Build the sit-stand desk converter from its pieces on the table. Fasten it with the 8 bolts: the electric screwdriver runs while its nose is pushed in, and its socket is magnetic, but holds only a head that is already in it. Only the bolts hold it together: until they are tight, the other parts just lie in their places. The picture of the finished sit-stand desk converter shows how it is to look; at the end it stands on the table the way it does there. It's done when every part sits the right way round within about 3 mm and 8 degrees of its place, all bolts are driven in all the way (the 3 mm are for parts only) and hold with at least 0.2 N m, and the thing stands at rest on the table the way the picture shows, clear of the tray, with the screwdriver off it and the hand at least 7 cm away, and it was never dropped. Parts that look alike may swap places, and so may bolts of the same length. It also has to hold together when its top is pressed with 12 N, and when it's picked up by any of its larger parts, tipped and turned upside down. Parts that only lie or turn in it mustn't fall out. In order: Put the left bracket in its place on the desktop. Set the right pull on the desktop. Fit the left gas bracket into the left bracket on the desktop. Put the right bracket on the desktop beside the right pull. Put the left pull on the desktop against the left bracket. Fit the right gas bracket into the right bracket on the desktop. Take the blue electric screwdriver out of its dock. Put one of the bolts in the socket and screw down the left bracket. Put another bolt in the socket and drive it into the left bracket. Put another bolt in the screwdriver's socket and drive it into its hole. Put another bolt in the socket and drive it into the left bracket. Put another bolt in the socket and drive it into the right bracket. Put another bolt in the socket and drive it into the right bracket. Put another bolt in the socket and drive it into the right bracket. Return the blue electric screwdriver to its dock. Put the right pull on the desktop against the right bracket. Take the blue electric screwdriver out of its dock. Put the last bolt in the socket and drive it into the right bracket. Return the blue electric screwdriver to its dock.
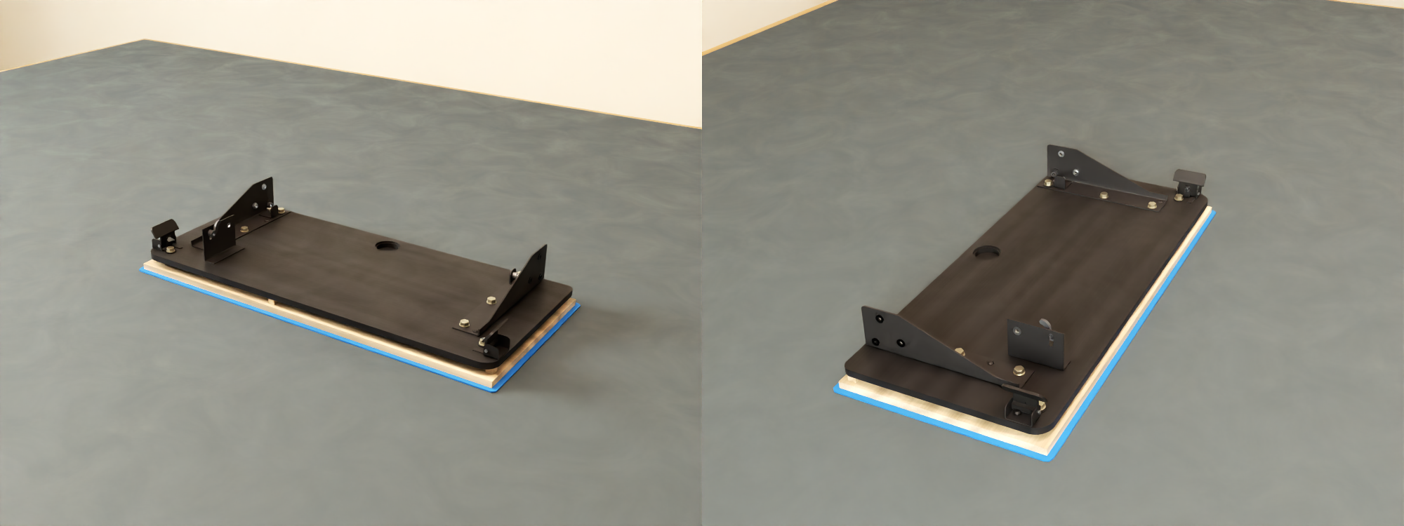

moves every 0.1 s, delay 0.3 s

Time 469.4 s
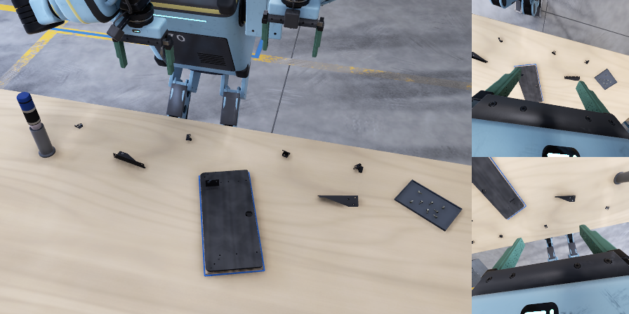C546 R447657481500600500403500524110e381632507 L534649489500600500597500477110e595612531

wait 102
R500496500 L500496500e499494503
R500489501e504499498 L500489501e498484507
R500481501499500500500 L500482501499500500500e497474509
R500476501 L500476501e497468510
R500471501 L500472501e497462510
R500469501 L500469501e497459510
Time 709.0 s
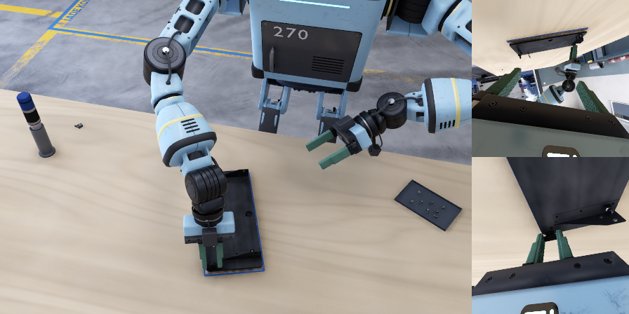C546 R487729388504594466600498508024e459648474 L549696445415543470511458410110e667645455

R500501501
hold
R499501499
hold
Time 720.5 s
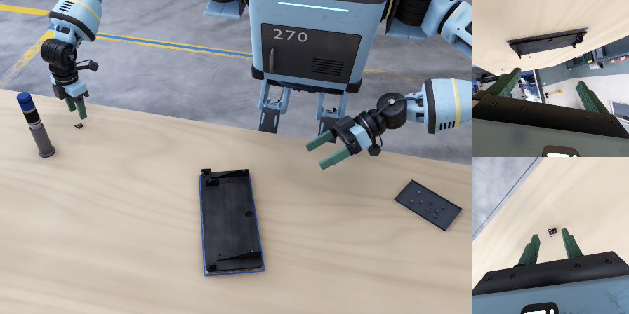C546 R379726519500600500576500435044e414633576 L549696445415543470511458410110e668646455

R503514497501498500500
R503516497501498500494
R502514498
R502510499499499500494
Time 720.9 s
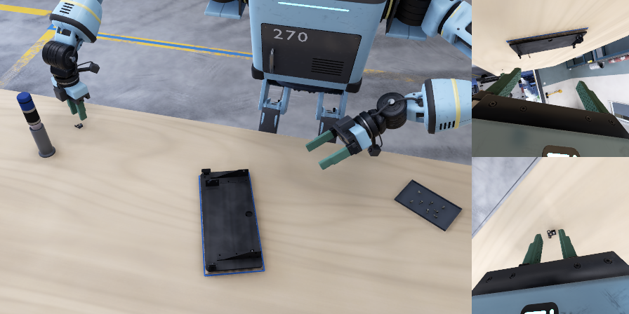C546 R380728518500600500577500436032e414633575 L549696445415543470511458410110e668646455

R501506500
R501503501500500500500
R500501500
hold
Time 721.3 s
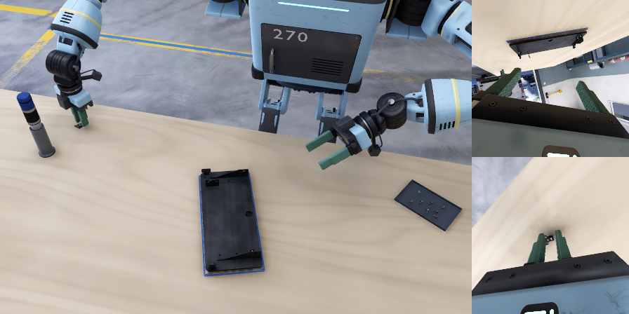C546 R381734517500600500578500438020e412633571 L549696445415543470511458410110e668646455

hold
R500500500500500500503
hold
R500500500500500500496
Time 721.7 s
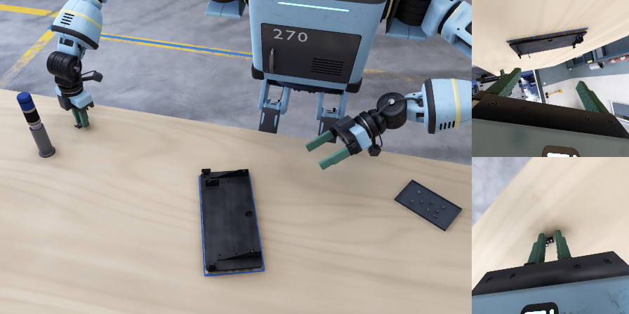C546 R381735518500600500578500438020e412633571 L549696445415543470511458410110e668646455

hold
hold
hold
hold
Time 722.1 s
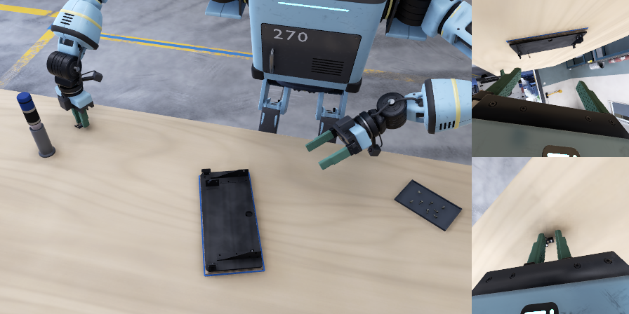C546 R381735518500600500578500438019e412633571 L549696445415543470511458410110e668646455

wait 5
R500500500500500500496
hold
R499501501
R499502501
R499502500
hold
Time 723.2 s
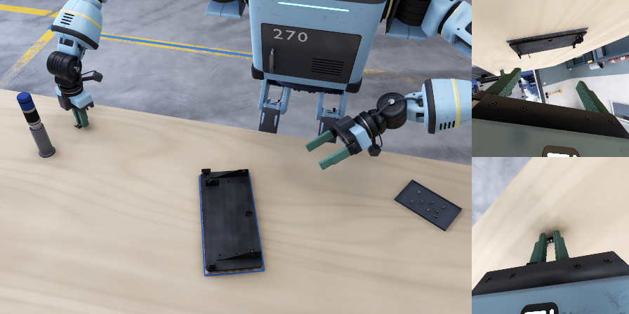C546 R381735518500600500578500438015e412633571 L549696445415543470511458410110e668646455

R500501500
R500502501
hold
R500501500
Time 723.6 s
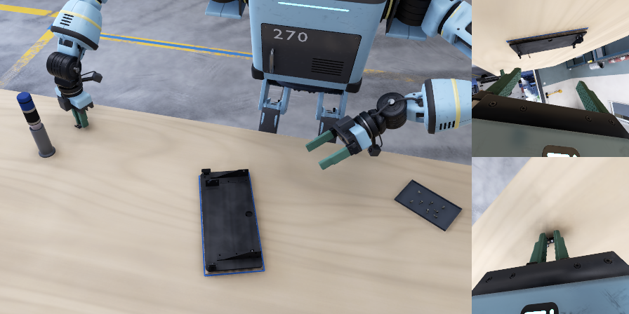C546 R380736518500600500578500438015e412633570 L549696445415543470511458410110e668646455

hold
R500501500
R500500500
hold
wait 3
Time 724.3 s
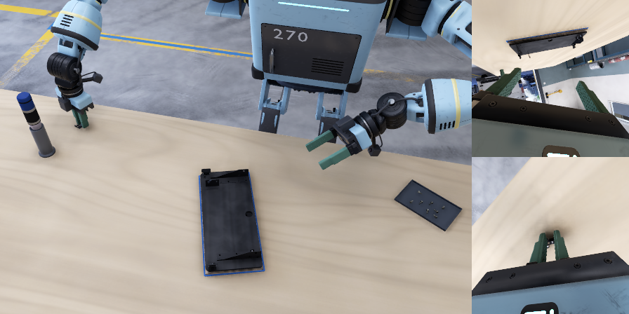C546 R380736518500600500578500438015e412633570 L549696445415543470511458410110e668646455

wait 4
R500501500500499500497
hold
R500501500500500500497
hold
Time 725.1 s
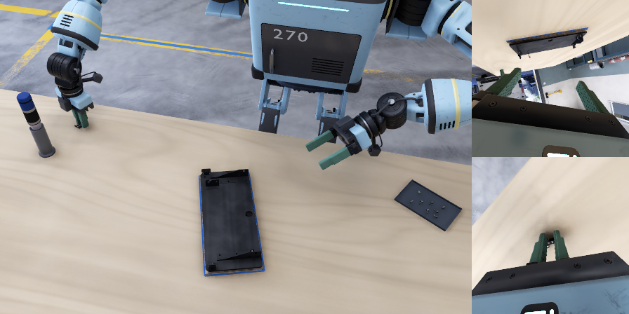C546 R380736518500600500578500438015e412633570 L549696445415543470511458410110e668646455

R500501500500500500497
hold
hold
hold
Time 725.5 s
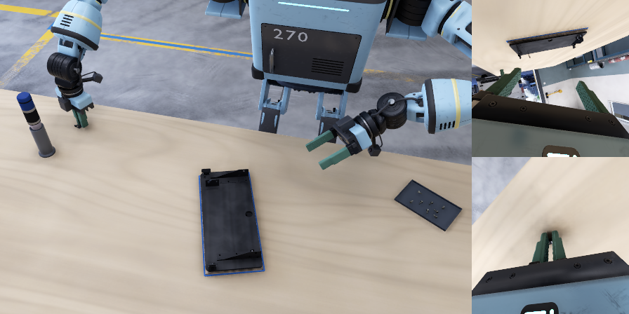C546 R380736518500600500579500438009e412633570 L549696445415543470511458410110e668646455

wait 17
R500500500
R500498500
R500495500
R500490500
R502486499500498500500
R506481497500495500500
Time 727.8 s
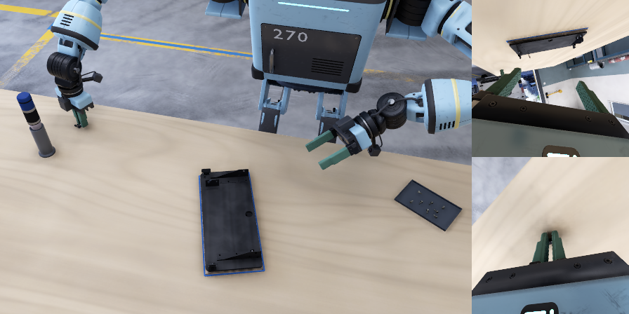C546 R380735518500600500579500438009e412633570 L549696445415543470511458410110e668646455

R510476495500491500500
R516473492500486500500
R522474488500481500500
R528477485500475500500
